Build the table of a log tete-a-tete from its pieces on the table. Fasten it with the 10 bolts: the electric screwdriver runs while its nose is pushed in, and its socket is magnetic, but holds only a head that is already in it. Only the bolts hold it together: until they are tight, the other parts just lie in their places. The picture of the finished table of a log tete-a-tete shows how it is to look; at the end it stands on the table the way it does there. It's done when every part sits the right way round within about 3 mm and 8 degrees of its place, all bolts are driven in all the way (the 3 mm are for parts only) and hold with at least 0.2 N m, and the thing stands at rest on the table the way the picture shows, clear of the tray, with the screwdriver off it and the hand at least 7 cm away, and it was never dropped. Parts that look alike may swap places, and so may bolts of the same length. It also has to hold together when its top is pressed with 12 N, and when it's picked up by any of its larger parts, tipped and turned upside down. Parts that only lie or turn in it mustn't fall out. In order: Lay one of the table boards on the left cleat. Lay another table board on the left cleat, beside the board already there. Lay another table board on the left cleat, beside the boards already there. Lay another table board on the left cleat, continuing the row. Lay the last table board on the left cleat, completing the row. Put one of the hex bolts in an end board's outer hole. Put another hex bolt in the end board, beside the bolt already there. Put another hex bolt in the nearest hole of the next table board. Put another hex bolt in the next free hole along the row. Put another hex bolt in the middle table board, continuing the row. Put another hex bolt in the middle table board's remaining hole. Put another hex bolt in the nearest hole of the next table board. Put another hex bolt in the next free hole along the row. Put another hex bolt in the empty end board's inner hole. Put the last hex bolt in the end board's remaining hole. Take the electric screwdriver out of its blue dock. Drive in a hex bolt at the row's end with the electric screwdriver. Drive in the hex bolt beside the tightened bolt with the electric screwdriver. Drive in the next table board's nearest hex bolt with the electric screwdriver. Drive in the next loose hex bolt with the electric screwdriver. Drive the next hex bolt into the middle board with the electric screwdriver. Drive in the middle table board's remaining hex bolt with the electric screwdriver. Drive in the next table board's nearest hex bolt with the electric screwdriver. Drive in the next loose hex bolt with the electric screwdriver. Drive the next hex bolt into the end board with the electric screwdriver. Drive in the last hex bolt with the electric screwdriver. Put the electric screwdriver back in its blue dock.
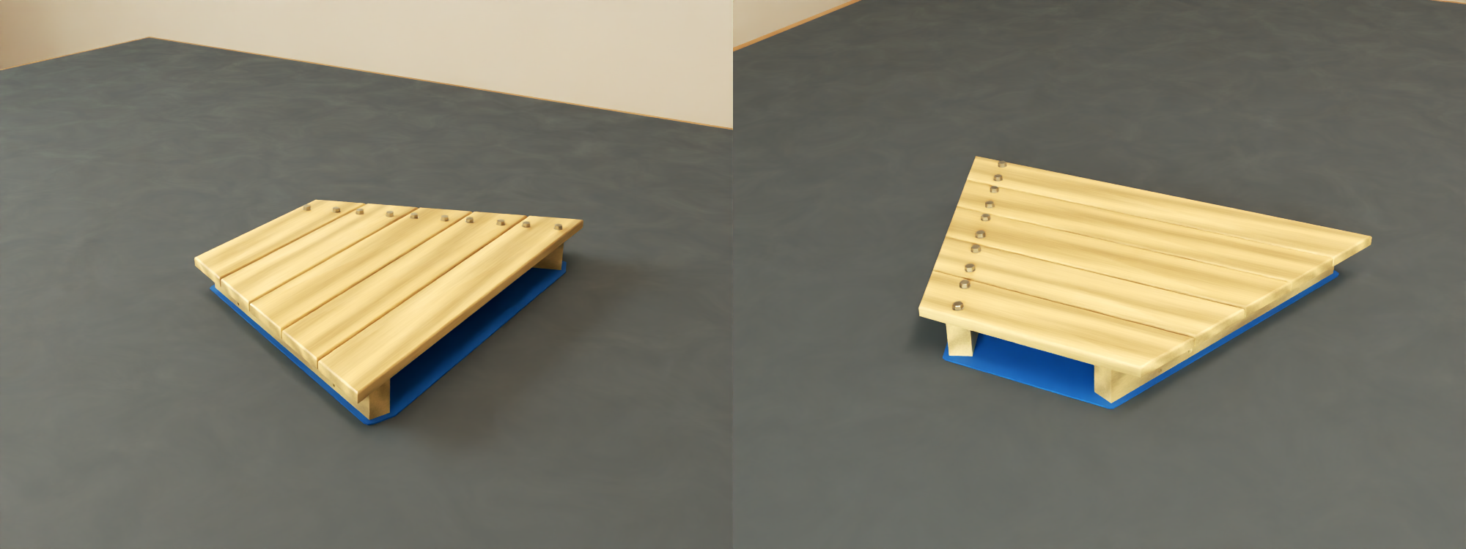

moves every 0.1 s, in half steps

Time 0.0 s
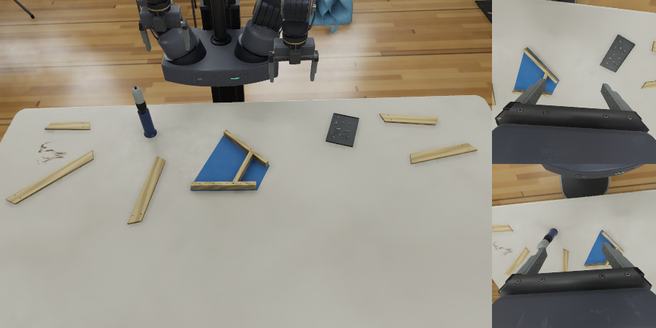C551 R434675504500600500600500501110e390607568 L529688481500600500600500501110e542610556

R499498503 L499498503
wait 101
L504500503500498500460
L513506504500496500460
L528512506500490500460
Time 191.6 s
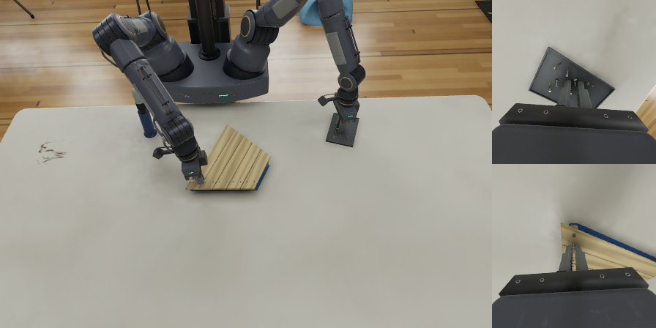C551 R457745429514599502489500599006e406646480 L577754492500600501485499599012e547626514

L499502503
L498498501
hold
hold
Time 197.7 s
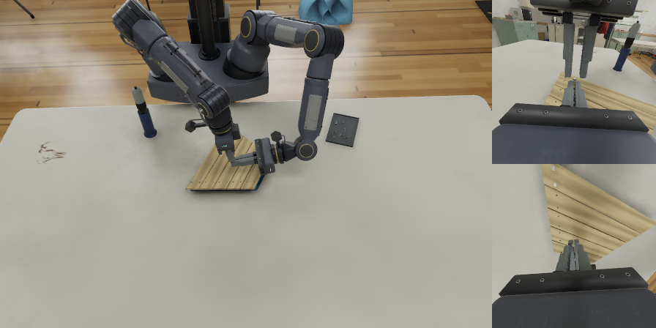C551 R483728438514599502489500599014e420639486 L481734438402516490490500599002e551660488

R501518502
R499510503
R499504503
hold
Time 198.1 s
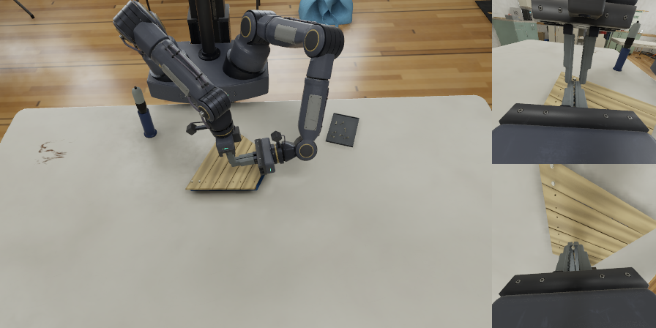C551 R483731438514599502490500599014e421640485 L481734438402516490490500599002e551660488

R498498501499500498486
hold
hold
hold
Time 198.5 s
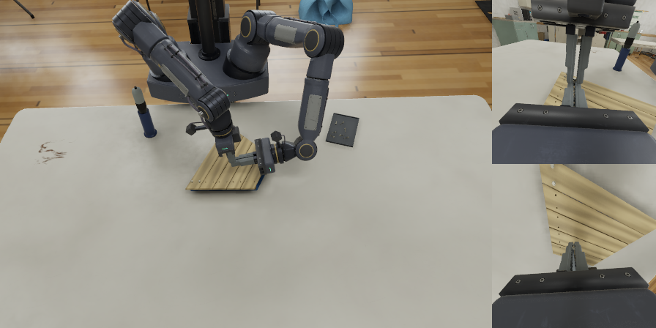C551 R483731438515599501490500599006e420640485 L481734438402516490490500599002e551660488

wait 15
L498498501500500500514
L498498501500500500508
hold
hold
hold
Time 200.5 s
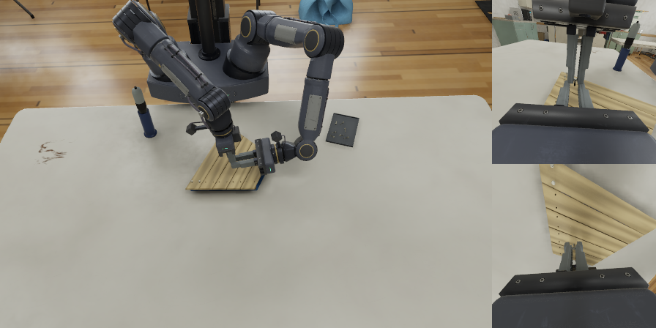C551 R483731438515599501489500599006e420640485 L481734438402516490490500600016e550661488

hold
hold
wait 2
L504498503
L511496504
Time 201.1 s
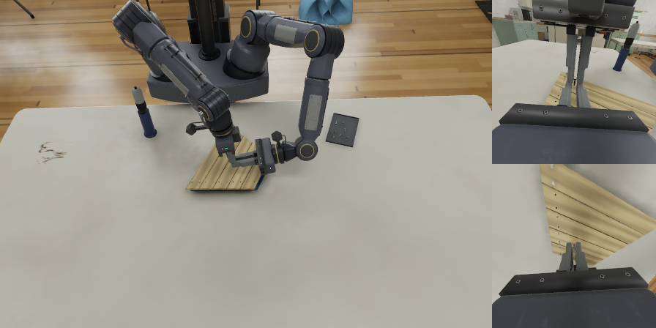C551 R483731438515599501489500599006e420640485 L482734438402516490490500600009e551661489

L523494506
L538494510502500499500
R493500499 L556496521507498492500
R484502495 L566500534515496486500
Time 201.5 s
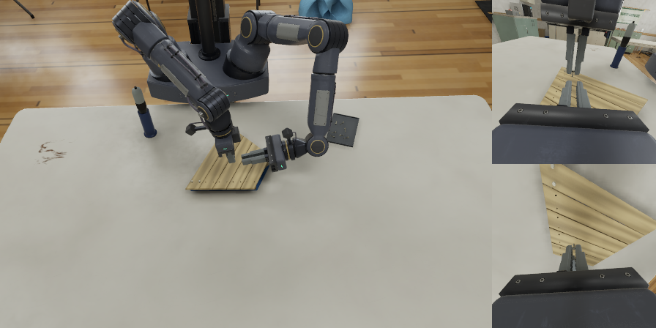C551 R482731438515599502489500599006e420640485 L492733441403520490489497599009e553658491

R470506488 L573502548524494477500
R454510480 L579508559531492469500
R443514475 L582508566535490462500
R437514473 L588510572537486459500
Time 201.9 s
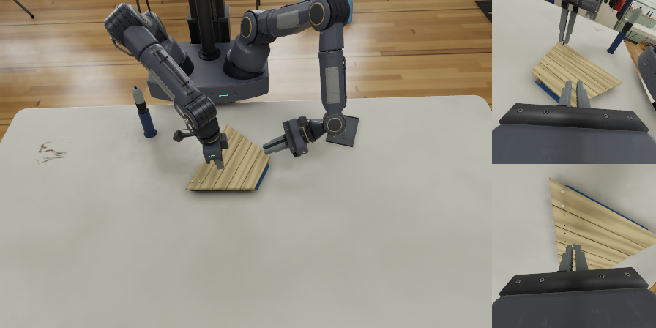C551 R472734433515599502489500599006e415641484 L510735453411545490478478595009e553645500

R443516475 L586508573537482459500
R448518477 L586508573535480458500
R460522482 L587508575533478459500
R474524488 L590506576532476457500
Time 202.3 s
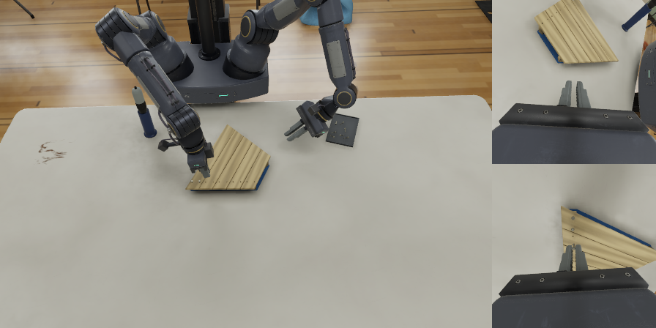C551 R462738429515599502489500599006e409643482 L530737469431572492455466582009e549631510

R487520496 L591506575531474455500
R496512500 L588508572528472457500
R498508501 L589508574525470456500
R499502503 L589506574522468455500
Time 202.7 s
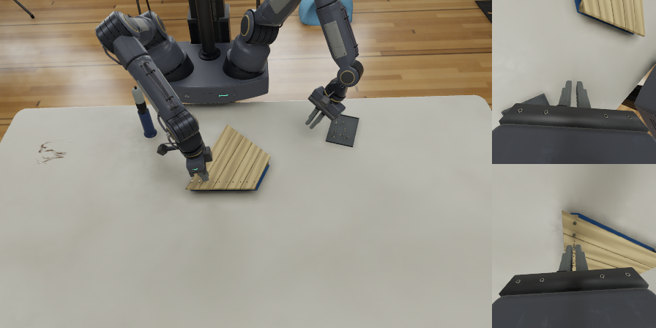C551 R462741429515599502489500599006e408645480 L549739484459591495428471563009e543621518

L592504572520466454500
L592502572516466456500
L584506565513470460500
L574514554509474464500
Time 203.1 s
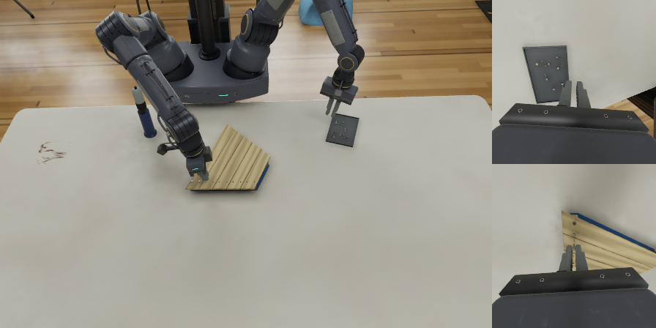C551 R462741429515599501489500599006e408645480 L567740496486599498411488543009e539617523

L554526540506480472500
L530534525504488482500
L513532513
L503522505501498497500
